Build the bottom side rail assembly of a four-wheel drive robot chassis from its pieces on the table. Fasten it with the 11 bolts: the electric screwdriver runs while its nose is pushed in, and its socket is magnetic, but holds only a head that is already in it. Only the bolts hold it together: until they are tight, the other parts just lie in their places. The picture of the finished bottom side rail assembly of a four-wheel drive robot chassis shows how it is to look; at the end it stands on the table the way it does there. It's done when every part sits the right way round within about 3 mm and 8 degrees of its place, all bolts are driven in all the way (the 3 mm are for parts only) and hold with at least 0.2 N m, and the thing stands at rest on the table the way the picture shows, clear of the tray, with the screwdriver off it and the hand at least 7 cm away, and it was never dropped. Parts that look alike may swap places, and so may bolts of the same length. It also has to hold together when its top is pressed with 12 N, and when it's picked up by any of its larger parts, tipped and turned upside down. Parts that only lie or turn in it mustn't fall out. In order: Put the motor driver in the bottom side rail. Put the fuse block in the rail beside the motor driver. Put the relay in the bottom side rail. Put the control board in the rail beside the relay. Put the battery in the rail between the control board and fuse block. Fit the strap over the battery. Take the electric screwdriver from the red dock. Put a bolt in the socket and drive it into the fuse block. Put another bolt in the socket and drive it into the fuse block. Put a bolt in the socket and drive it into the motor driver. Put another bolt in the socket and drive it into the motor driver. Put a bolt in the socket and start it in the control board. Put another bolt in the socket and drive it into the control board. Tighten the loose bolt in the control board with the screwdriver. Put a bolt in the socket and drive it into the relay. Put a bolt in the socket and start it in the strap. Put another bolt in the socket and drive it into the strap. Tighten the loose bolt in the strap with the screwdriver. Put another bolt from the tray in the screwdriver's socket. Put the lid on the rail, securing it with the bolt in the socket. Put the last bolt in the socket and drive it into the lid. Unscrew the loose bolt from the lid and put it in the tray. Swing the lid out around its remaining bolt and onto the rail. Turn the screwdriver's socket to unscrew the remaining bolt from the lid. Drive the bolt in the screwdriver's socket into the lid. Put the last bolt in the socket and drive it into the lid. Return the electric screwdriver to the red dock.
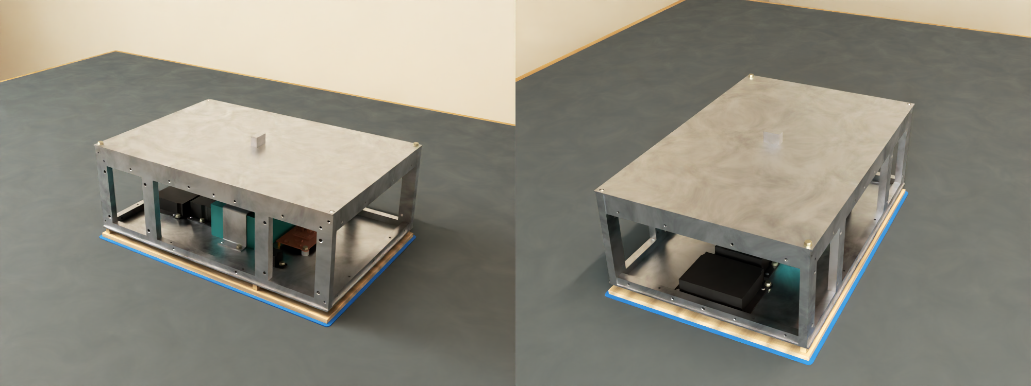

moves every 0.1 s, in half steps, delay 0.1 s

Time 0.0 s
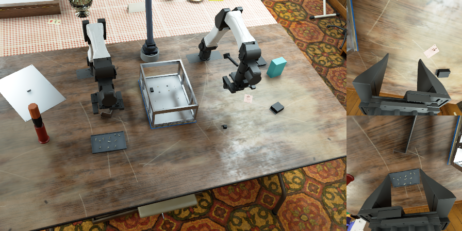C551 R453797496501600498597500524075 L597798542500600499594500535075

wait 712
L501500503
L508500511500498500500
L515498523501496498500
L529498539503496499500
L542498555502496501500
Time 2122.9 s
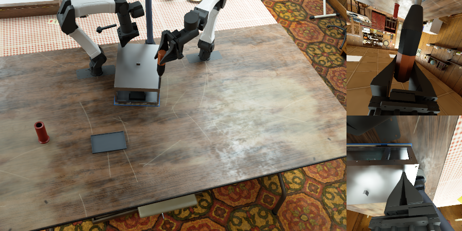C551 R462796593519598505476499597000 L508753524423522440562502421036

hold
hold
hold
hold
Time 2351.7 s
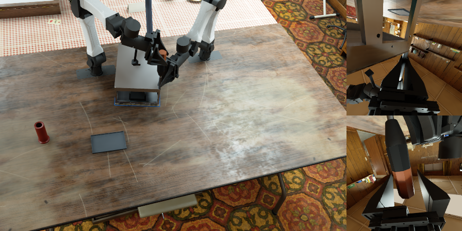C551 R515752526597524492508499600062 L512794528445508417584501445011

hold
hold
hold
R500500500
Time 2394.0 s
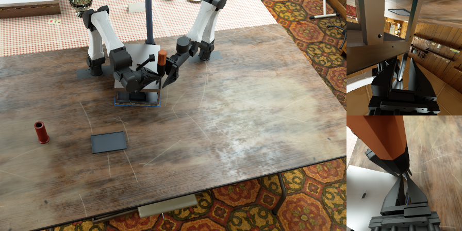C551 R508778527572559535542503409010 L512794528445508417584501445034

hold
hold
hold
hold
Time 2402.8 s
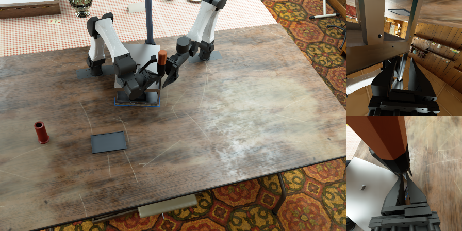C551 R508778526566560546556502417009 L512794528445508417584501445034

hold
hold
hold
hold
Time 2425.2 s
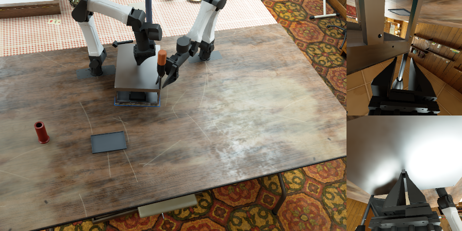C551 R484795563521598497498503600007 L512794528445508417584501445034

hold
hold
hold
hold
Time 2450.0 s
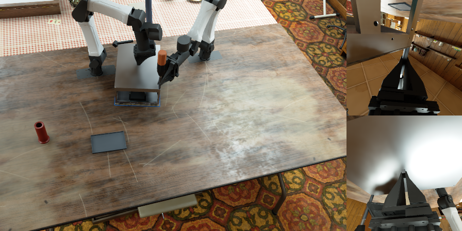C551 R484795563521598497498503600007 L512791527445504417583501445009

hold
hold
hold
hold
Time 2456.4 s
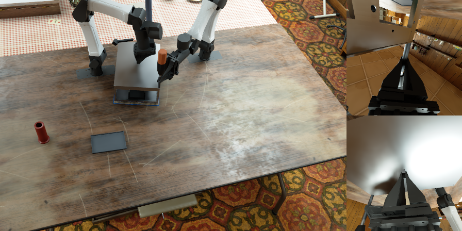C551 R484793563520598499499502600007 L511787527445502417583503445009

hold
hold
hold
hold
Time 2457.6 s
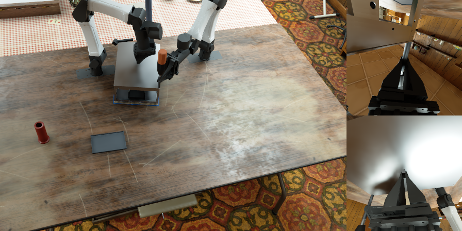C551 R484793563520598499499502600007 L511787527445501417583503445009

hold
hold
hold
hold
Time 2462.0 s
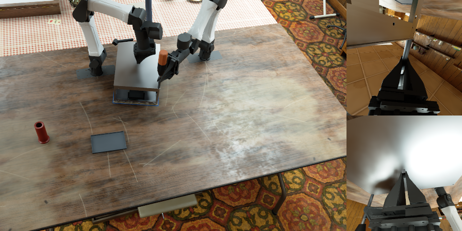C551 R484793564520598499499501600007 L511787527445501416584505445009

hold
hold
hold
hold
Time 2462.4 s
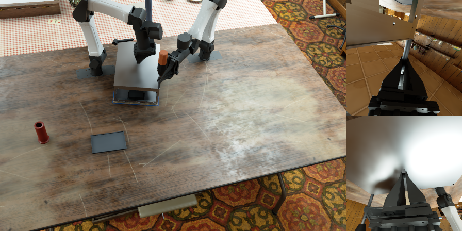C551 R484793564520598499499501600007 L511787527445501416584505445009

hold
R521484493
hold
hold
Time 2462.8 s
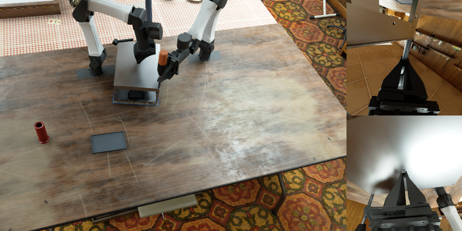C551 R484793564520598499499501600007 L511787527445501416584505445009

hold
hold
hold
hold
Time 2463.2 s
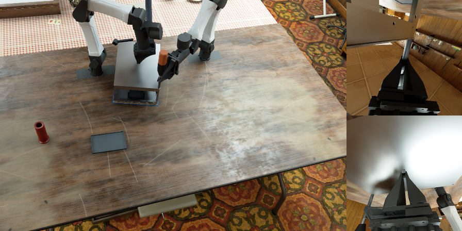C551 R484793564520598499499501600007 L511786527445501416584505445009

hold
hold
hold
hold
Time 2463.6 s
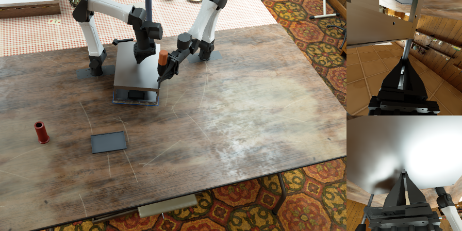C551 R484793564520598499499501600007 L511786527445501416584505445009

hold
hold
hold
hold
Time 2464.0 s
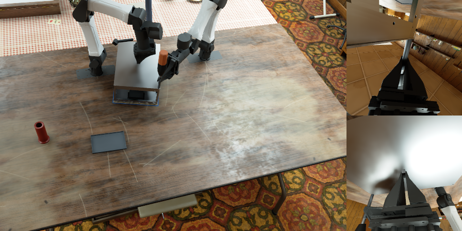C551 R484793564520598499499501600007 L511786527445501416584505445009

hold
hold
hold
hold
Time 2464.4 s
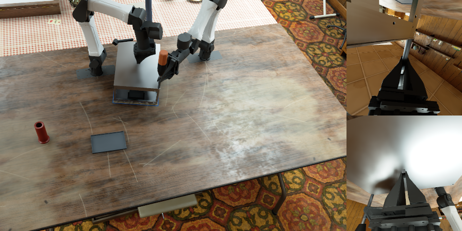C551 R484793564520598499499501600007 L511786527445501416584505445009

hold
hold
hold
hold
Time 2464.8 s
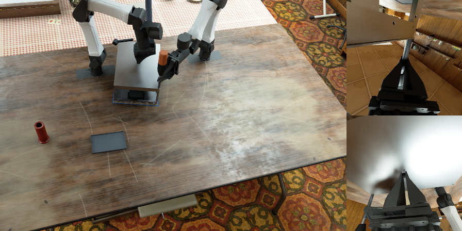C551 R484793564520598499499501600007 L511786527445501416584505445009

hold
hold
hold
hold
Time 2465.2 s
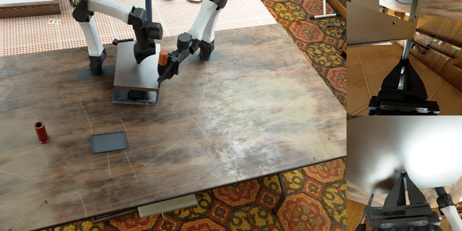C551 R484793564520598499499501600007 L511786527445501416584505445009

hold
hold
hold
hold
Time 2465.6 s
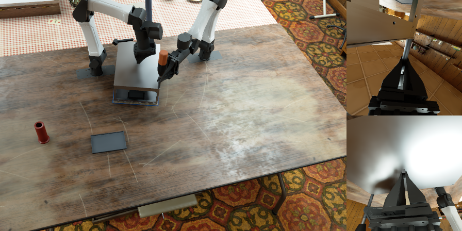C551 R484793564520598499499501600007 L511786527445501416584505446009

hold
hold
hold
hold
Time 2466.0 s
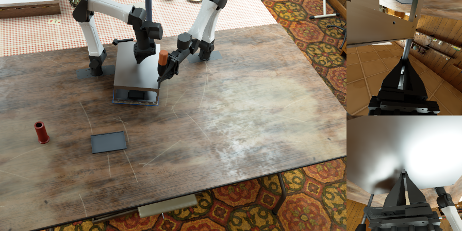C551 R484793564520598499499501600007 L511786527445501416584505446009

hold
hold
hold
hold
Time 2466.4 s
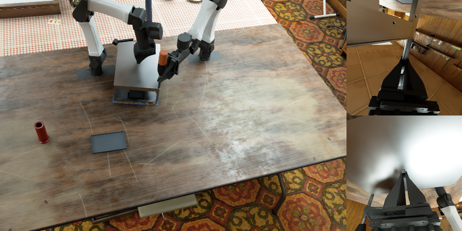C551 R484793564520598499499501600007 L511786527445501416584505446009

hold
hold
R521482493 L502484501
R520478492 L502466501496500494500
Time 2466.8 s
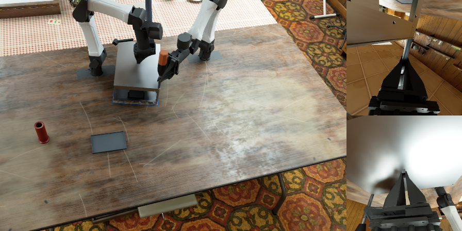C551 R484793564520598499499501600007 L511786527445501416584505446009

R518474491 L502460501
R520474492 L501462498
R520476492 L499468497
L498472495
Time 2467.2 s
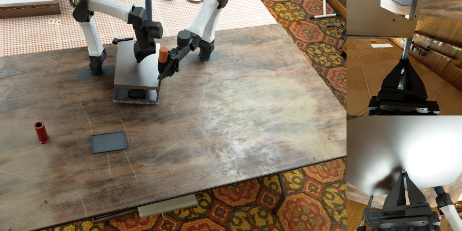C551 R484792564520598500498500600007 L511784528445505417583503445009

hold
R523482489 L501476494
R524480488494498486500 L504476493
R528480485 L507478490
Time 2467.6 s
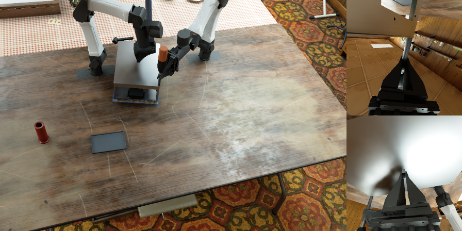C551 R484791564519598500499500600007 L511783528444505417583502444010

R531480482 L508478488
R500500500500500500500 L499500502500500500500
hold
hold
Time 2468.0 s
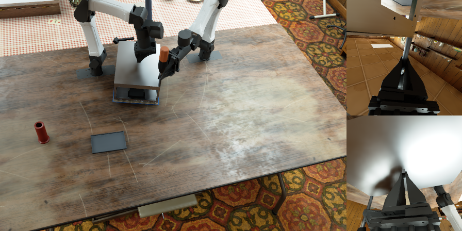C551 R484792564518598500498500600007 L511784528444506417583503444010

hold
hold
hold
hold
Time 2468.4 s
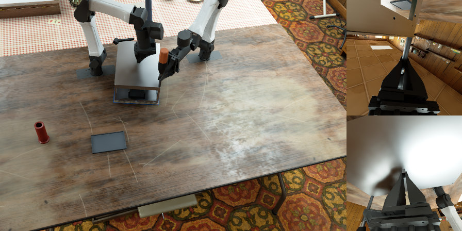C551 R484793564518598501498499600007 L512785528445508417583504445010

hold
hold
hold
hold
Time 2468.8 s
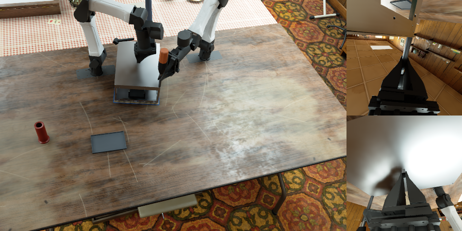C551 R484793564518598501498499600007 L512785528445508417583504445010

hold
hold
hold
hold
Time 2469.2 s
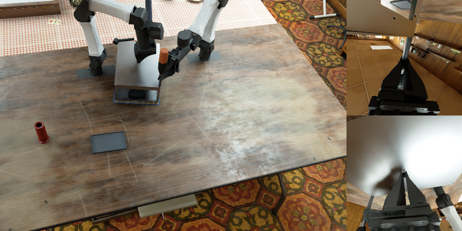C551 R484793564518598501498499600007 L512785528445508417583504445010

hold
hold
hold
hold
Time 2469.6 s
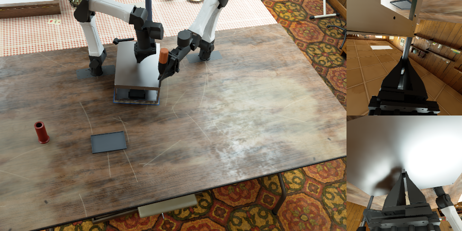C551 R484793564518598501498499600007 L512785528445508417583504445010

hold
hold
hold
hold
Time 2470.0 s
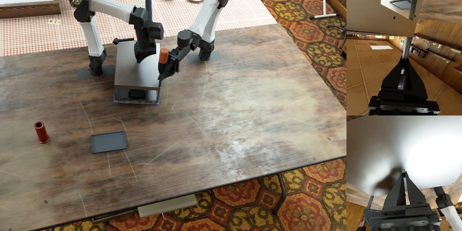C551 R484793564518598501498499600007 L512785528445508417583504445010

hold
hold
hold
hold
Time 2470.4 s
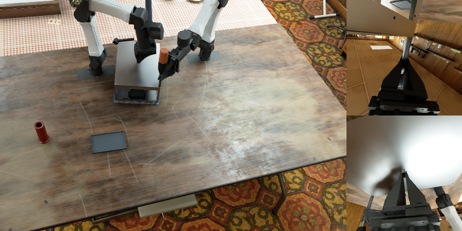C551 R484793564518598501498499600007 L512785528445508417583504445010

hold
hold
hold
hold
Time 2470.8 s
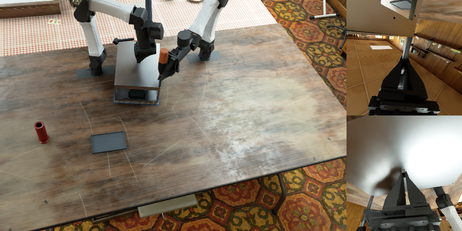C551 R484793564518598501498499600007 L512785528445508417583504445010

hold
hold
hold
hold
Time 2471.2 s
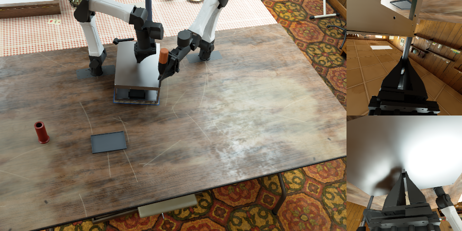C551 R484793564518598501498499600007 L512785528445508417583504445010

hold
hold
hold
hold
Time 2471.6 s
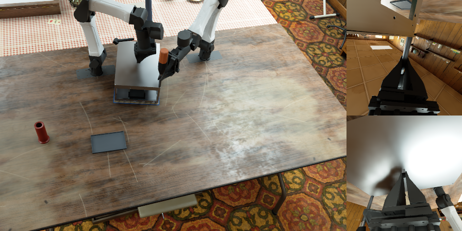C551 R484793564518598501498499600007 L512785528445508417583504445010

hold
hold
hold
hold
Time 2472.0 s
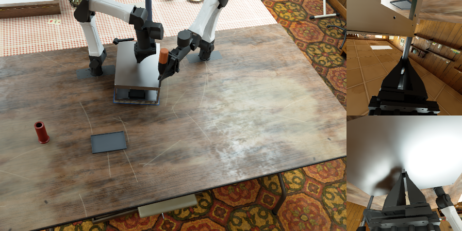C551 R484793564518598501498499600007 L512785528445508417583504445010

hold
hold
hold
hold
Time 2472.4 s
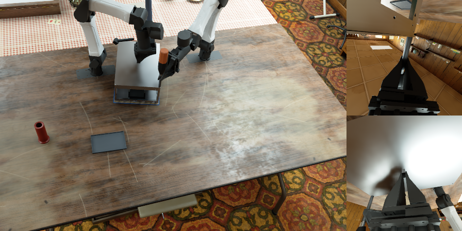C551 R484793564518598501498499600007 L512785528445508417583504445010

hold
hold
hold
hold
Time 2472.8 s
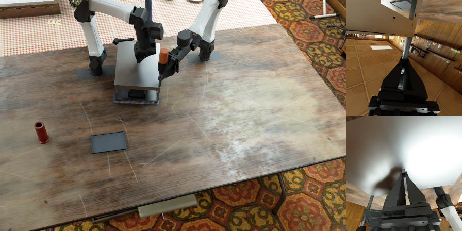C551 R484793564518598501498499600007 L512785528445508417583504445010

hold
hold
hold
hold
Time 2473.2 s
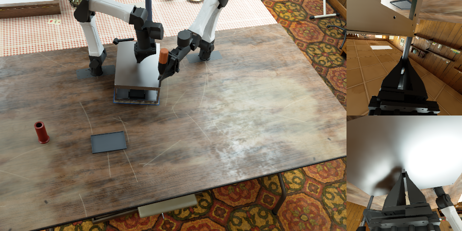C551 R484793564518598501498499600007 L512785528445508417583504445010

hold
hold
hold
hold
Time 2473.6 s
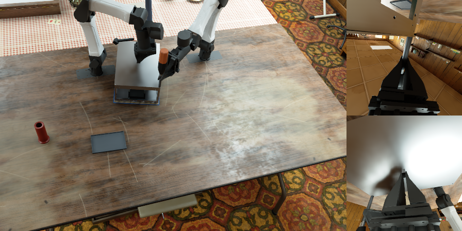C551 R484793564518598501498499600007 L512785528445508417583504445010

hold
hold
hold
hold
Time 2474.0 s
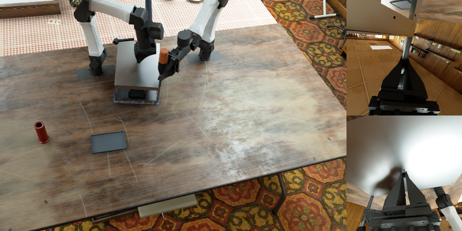C551 R484793564518598501498499600007 L512785528445508417583504445010

hold
hold
hold
hold
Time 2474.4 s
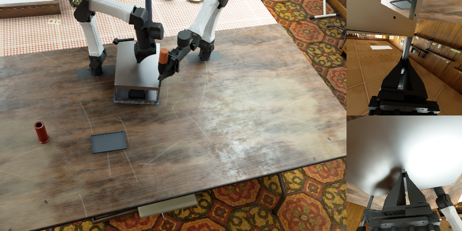C551 R484793564518598501498499600007 L512785528445508417583504445010

hold
hold
hold
hold
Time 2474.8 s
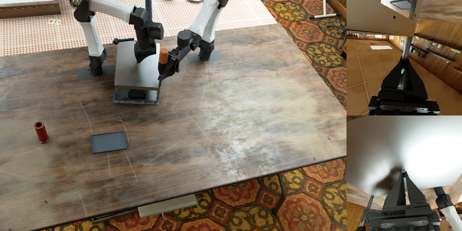C551 R484793564518598501498499600007 L512785528445508417583504445010

L498480495492500503500
R504490497 L497470492488500505500
R506488496 L496460489486500506500
R507488495 L499460488
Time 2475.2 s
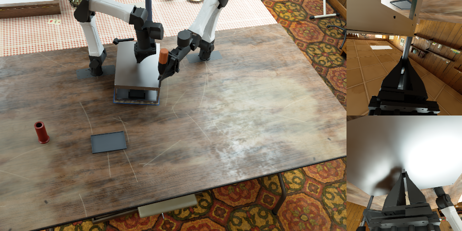C551 R484793564518598501498499600007 L511785528445508417583504445010

L502462487486500506500
R510490494 L503464490
R510488494 L503462490
R510488494 L504462488
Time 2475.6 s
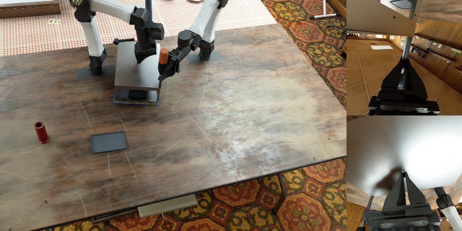C551 R484793564517599501498500600007 L512785528444508417583503444010

R510488494 L504462488
R511490492 L504462488
R511490492 L504462488
R513488493 L504460488
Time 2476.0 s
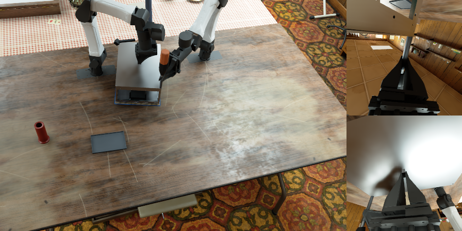C551 R485793563517599501497499600007 L513785527444508417583503444011

R512488495 L502460487
R512488495 L502462487
R512488495 L503462490
R510488494 L503460490
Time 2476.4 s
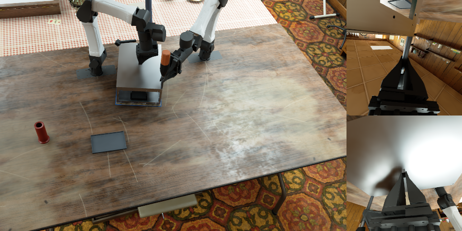C551 R486793562517599501497499600007 L514785526444509417583503444011

R512488495 L501460489
R512488495 L501460489
R513488493 L504462488
R513490493 L504462488
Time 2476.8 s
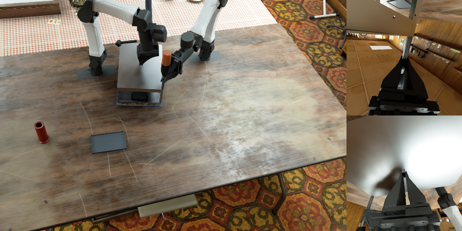C551 R487793561517599501497499600007 L515785525445509417583503445011

R513490493 L502460487
hold
L497458492
hold
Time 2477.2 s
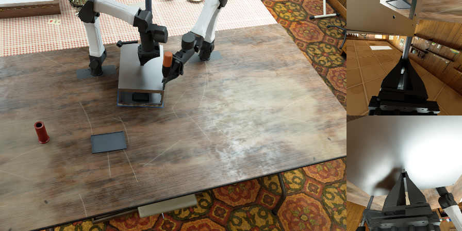C551 R489793560517599501497499600007 L516785524445509417583504445011

hold
hold
hold
R506488496 L497458492
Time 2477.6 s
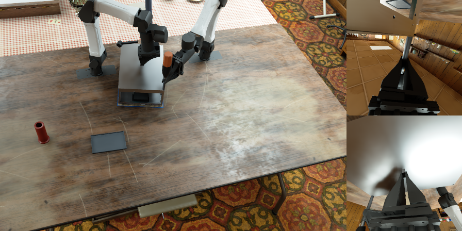C551 R489793560517599501497499600007 L516785524445509417583504445011

R507488495 L498458490
R508488493 L499458488
R511488492 L502458487
R511488492
